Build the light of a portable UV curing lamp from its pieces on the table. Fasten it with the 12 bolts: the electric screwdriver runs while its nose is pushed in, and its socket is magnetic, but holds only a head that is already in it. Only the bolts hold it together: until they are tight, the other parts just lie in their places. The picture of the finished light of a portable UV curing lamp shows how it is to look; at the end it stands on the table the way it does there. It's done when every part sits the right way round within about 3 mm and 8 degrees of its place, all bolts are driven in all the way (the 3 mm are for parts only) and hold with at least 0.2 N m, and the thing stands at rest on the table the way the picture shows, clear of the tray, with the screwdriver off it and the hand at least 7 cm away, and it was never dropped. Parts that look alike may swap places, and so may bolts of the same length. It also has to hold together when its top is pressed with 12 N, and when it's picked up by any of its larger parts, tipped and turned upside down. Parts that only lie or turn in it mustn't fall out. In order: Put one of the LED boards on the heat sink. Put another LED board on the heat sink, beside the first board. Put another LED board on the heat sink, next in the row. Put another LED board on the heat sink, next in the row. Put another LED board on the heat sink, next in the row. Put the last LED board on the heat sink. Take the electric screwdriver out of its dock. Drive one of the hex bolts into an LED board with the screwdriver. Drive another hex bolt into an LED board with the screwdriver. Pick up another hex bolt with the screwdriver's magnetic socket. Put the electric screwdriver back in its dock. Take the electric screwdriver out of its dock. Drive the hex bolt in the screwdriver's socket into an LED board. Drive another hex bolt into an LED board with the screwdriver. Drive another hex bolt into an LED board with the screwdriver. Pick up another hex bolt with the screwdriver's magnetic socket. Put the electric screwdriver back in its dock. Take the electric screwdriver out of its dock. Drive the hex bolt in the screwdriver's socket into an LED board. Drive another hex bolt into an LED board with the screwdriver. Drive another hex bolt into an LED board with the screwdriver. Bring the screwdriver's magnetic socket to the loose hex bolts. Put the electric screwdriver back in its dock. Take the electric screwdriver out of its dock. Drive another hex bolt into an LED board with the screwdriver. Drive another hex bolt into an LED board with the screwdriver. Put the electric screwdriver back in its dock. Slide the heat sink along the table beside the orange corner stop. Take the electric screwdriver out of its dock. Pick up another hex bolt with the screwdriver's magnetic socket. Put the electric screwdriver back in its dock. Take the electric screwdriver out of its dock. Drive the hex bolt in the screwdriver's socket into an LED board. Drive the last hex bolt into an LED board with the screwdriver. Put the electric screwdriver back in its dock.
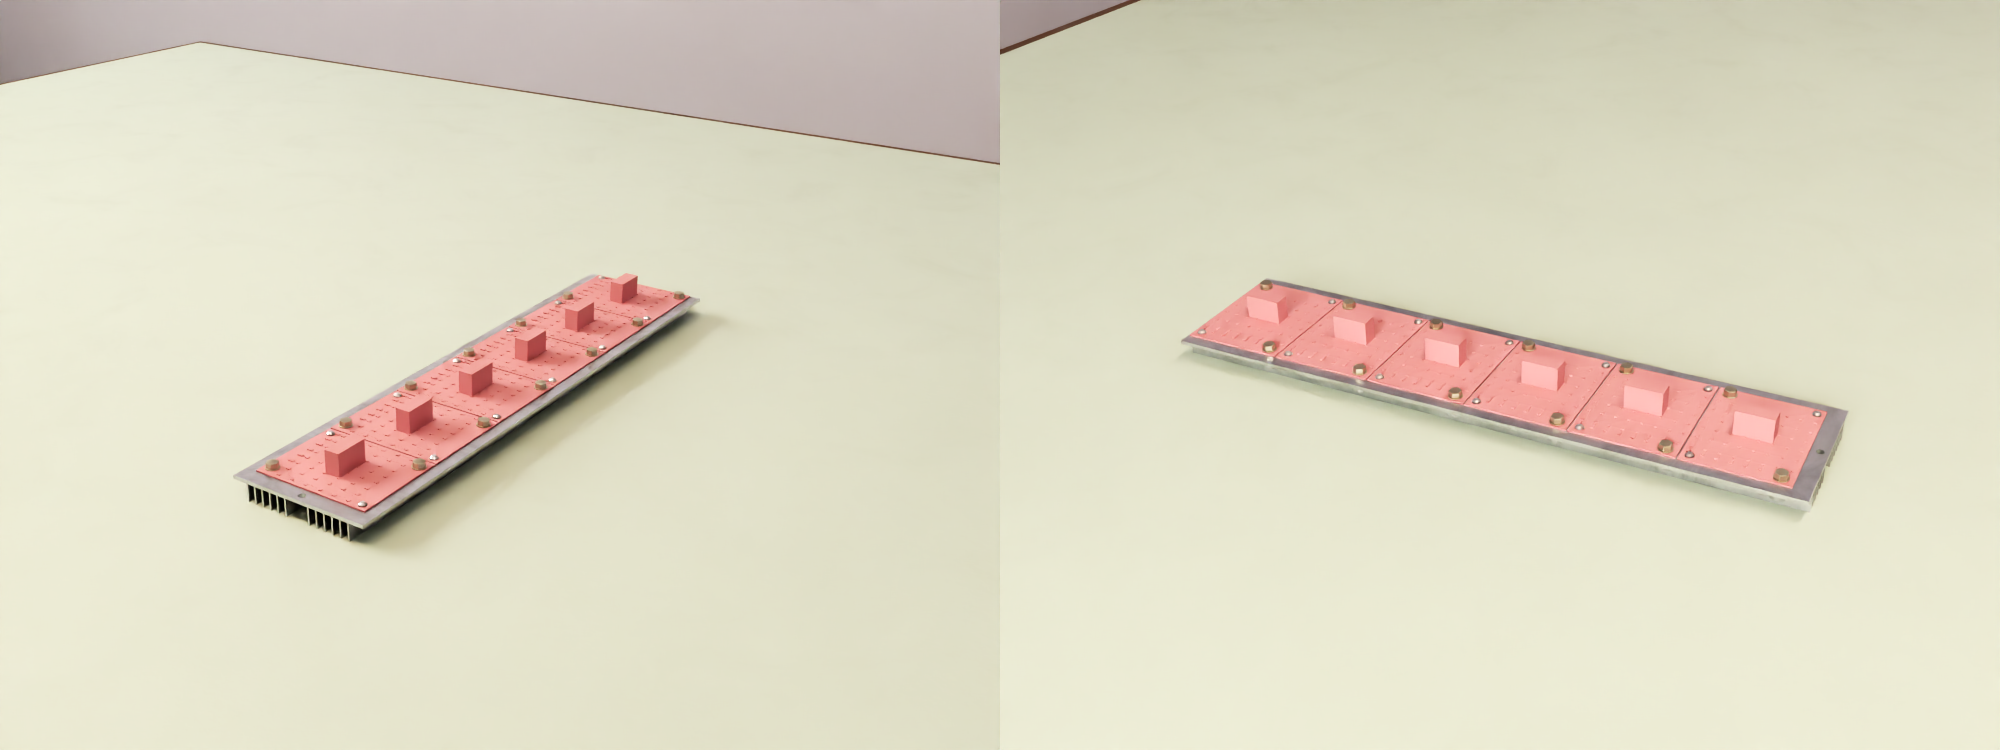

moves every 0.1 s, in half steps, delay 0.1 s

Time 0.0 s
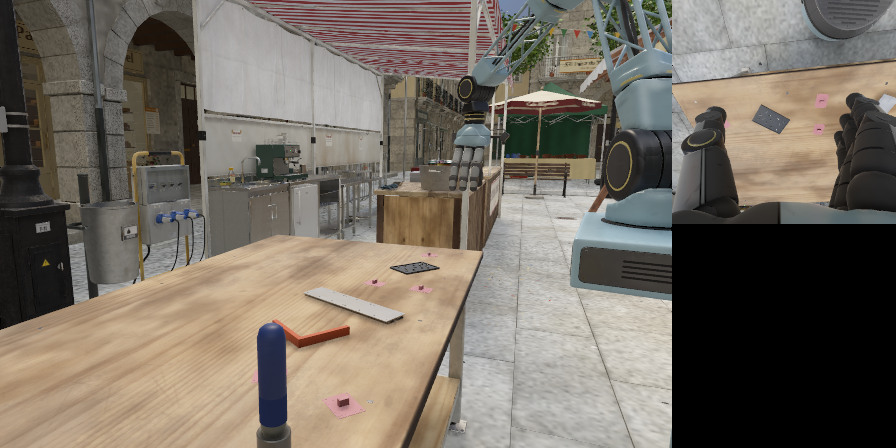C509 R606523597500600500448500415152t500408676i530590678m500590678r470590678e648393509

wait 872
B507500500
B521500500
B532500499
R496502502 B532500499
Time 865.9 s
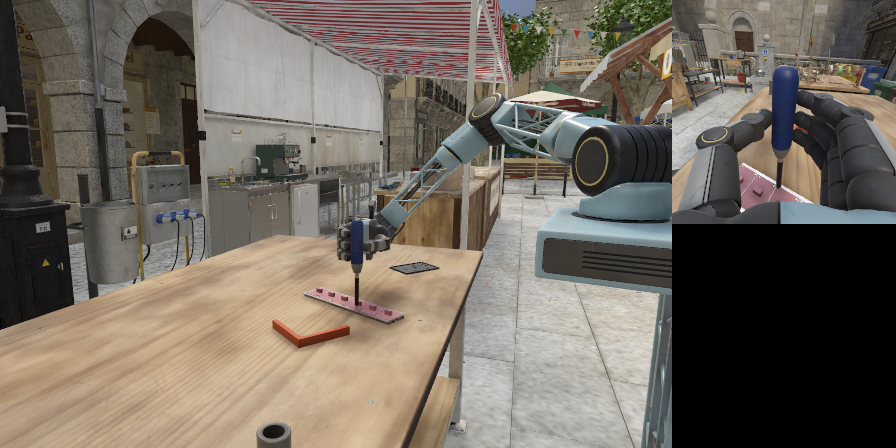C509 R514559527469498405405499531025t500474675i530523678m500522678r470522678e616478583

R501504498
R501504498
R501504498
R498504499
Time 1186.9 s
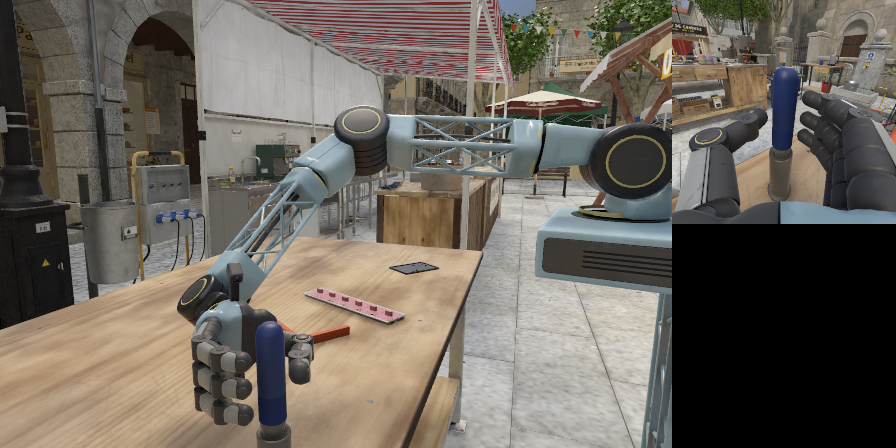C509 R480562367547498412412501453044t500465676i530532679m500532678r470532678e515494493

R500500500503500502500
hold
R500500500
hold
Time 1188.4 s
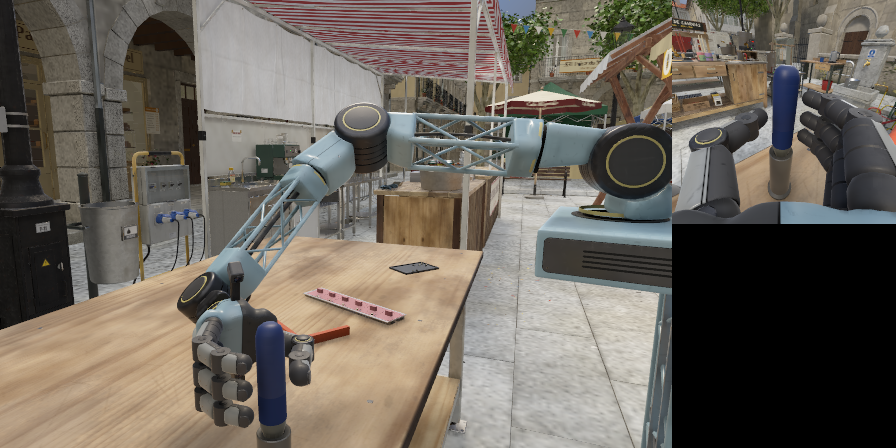C509 R480562367547500411411501453043t500466676i530532678m500532678r470532678e515493493

Rt500511500i500489500m500489500r500489500
Rt500502500i500499500m500499500r500499500
Rt500510496i500496498m500496498r500496498
Rt500520492i500491496m500492497r500492497
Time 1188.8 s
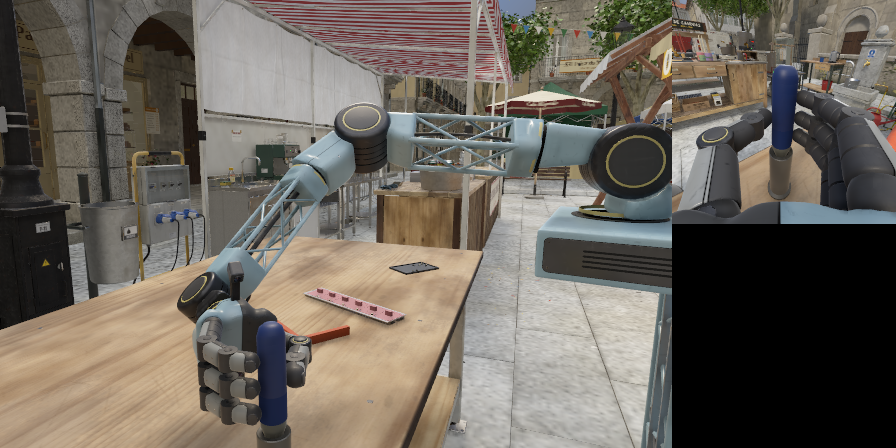C509 R480562367547500411411501453028t500472677i530524679m500524678r470524678e515493493

Rt500526489i500487495m500488496r500487496
Rt500524490i500487496m500488496
Rt500524490i500485495m500487496r500487496
hold
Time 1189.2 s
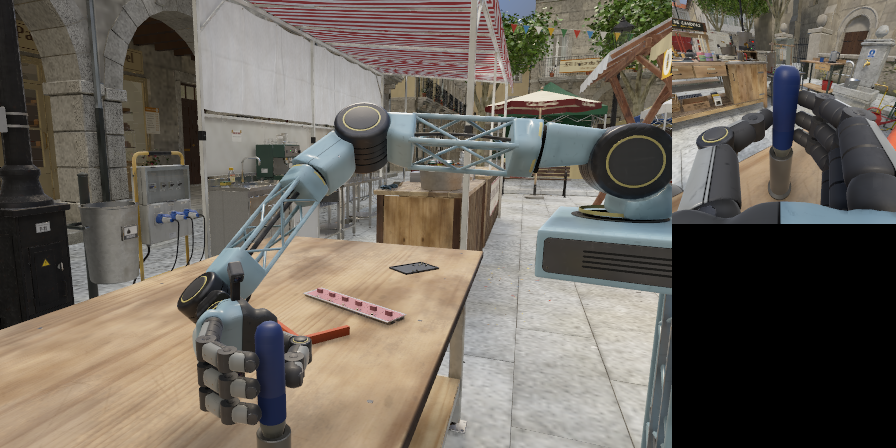C509 R480562367547500411411501453026t500475675i530524678m500524677r470523678e515493493

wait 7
R500496500
R500490500
R502472501
R502454501
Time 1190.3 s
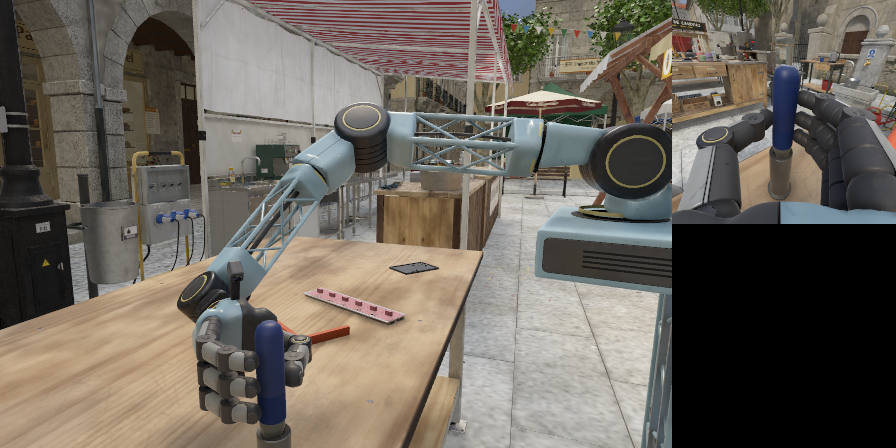C509 R480561367547500411411501453026t500475675i530524678m500524677r470523678e515492493

R502436501e508450505
R502428501
R502420501
R503422502
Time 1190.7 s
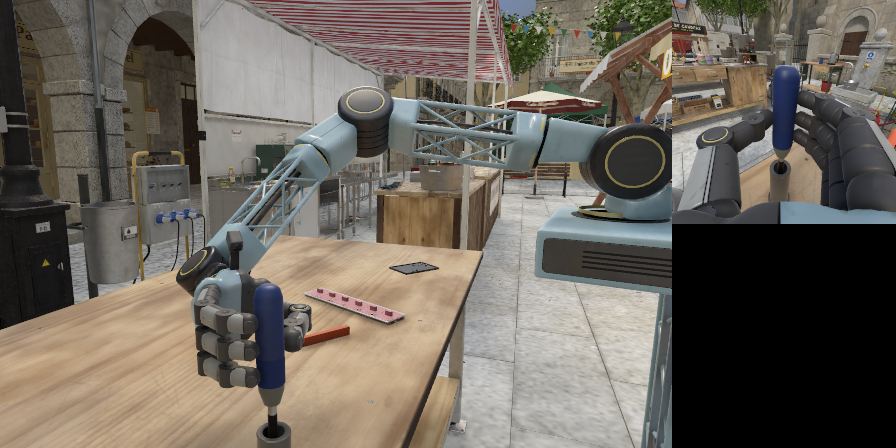C509 R480549367546500411411501454026t500475675i530524678m500524677r470523678e517483494

R502432501
R501448498
R498466499
R501484498r500486495
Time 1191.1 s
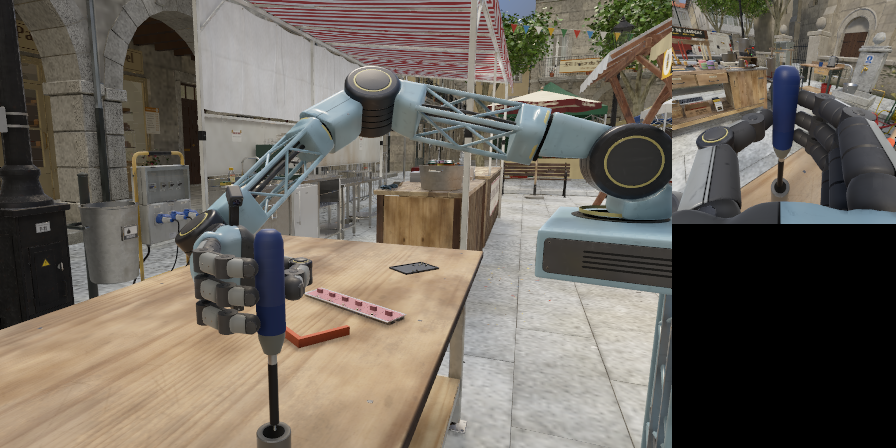C509 R481535367546501411411501454026t500475675i530524678m500524677r470523678e519473496

hold
hold
hold
hold
hold
